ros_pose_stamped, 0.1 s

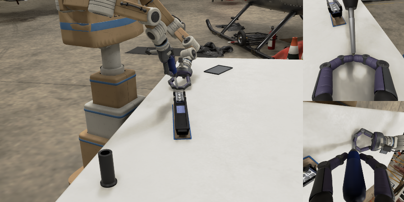R 395 -55 120, 0 52 -85, -15 84 52, 26, tips 0 -21 145, 0 21 146. L 386 7 6, 16 -85 -50, -98 -18 0, 0, tips 0 7 130, 0 -6 130. Base. Camera 1108 -1338 558, -51 78 -37, 85 53 -6
right_pose: {position: {x: 0.3951, y: -0.0545, z: 0.1198}, orientation: {x: -0.074, y: 0.960, z: 0.270, w: 0.019}}
right_gripper: {position: 0.0260}
right_thumb: {thumb_x: 0.0000, thumb_y: -0.0214, thumb_z: 0.1455}
right_index: {index_x: 0.0000, index_y: 0.0212, index_z: 0.1463}
left_pose: {position: {x: 0.3859, y: 0.0070, z: 0.0061}, orientation: {x: 0.666, y: -0.554, z: 0.385, w: 0.318}}
left_gripper: {position: 0.0000}
left_thumb: {thumb_x: 0.0000, thumb_y: 0.0066, thumb_z: 0.1297}
left_index: {index_x: 0.0000, index_y: -0.0061, index_z: 0.1301}
base: {forward: 0.0000, left: 0.0000, turn_left: 0.000}

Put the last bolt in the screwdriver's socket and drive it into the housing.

right_pose: {position: {x: 0.3950, y: -0.0545, z: 0.1206}, orientation: {x: -0.075, y: 0.960, z: 0.271, w: 0.019}}
right_gripper: {position: 0.0112}
right_thumb: {thumb_x: 0.0000, thumb_y: -0.0055, thumb_z: 0.1394}
right_index: {index_x: 0.0000, index_y: -0.0026, index_z: 0.1364}
left_pose: {position: {x: 0.3859, y: 0.0070, z: 0.0062}, orientation: {x: 0.666, y: -0.554, z: 0.385, w: 0.318}}
left_thumb: {thumb_x: 0.0000, thumb_y: 0.0054, thumb_z: 0.1295}
left_index: {index_x: 0.0000, index_y: -0.0001, index_z: 0.1260}
base: {forward: 0.0000, left: 0.0001, turn_left: 0.000}
